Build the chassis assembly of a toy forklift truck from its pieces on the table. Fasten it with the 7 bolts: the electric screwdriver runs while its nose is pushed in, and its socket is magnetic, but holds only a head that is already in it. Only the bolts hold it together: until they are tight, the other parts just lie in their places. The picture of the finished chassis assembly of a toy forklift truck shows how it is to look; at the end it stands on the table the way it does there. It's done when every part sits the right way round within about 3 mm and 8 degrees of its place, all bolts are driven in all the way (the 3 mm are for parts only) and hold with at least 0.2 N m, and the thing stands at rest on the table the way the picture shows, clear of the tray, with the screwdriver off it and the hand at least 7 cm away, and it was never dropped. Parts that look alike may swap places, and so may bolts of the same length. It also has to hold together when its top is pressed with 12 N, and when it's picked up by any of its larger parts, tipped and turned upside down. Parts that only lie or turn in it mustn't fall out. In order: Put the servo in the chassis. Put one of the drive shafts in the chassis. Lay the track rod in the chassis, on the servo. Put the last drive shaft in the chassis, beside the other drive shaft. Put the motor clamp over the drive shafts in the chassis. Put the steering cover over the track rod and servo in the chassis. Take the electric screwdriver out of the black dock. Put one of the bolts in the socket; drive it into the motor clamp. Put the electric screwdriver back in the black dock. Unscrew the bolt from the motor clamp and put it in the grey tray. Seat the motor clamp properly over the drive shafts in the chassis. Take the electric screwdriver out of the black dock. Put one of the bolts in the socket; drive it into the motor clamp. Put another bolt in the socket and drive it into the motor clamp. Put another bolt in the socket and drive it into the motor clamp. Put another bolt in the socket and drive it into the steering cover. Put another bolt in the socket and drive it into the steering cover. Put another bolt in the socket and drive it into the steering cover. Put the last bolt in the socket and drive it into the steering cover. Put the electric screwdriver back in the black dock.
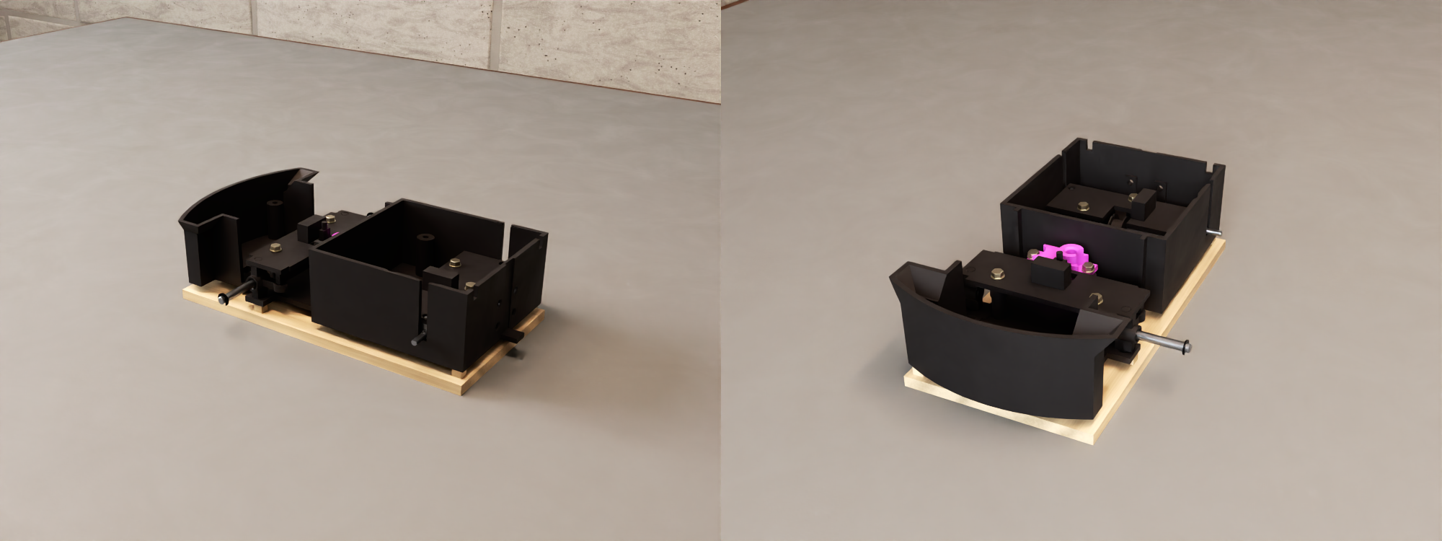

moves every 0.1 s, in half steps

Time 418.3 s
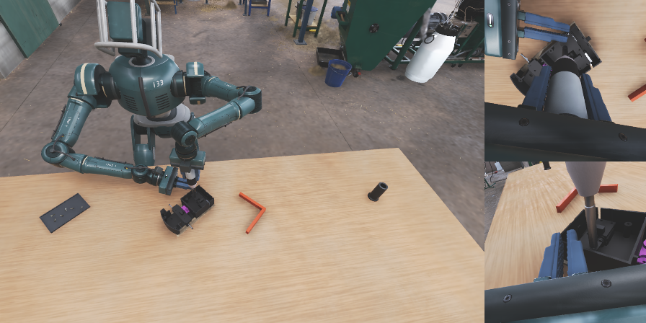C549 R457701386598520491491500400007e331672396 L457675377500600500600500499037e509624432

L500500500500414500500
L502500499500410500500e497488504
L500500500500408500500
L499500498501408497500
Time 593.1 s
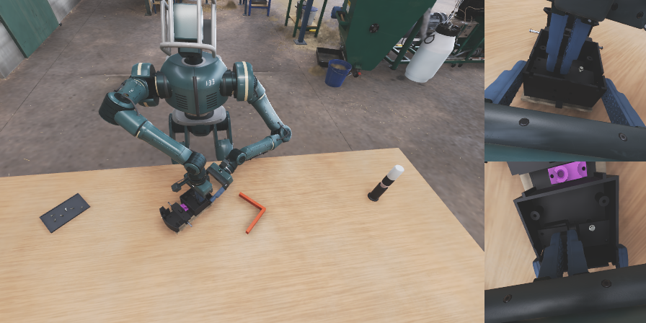C549 R464708375501600497425502566007e401618400 L465706380436531430426498567093e555698469

hold
hold
hold
hold
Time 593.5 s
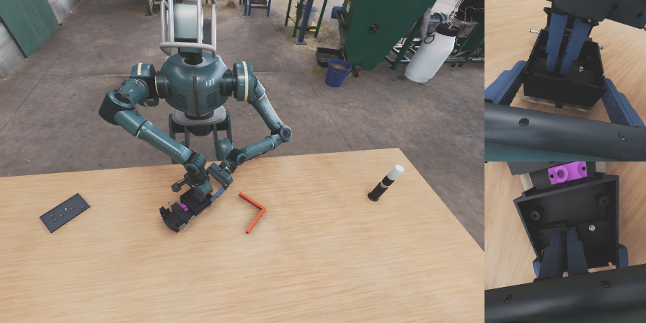C549 R464708375501600497425502566007e401618400 L465706380436531430426499567093e555698469

hold
hold
hold
hold
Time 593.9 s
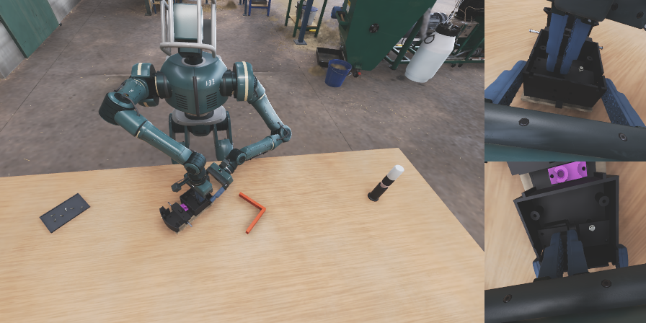C549 R464708375501600497425502566007e401618400 L465706380436531430426499567093e555698469

R498502517
R498502514505496502500
R499502512
R501502511505498502500
